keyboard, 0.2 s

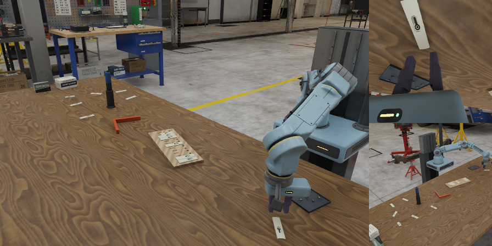R 240 511 613, 0 100 4, -100 0 8, 28. Base. Camera 551, 0 40 92, 100 0 0

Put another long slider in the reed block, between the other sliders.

> f7
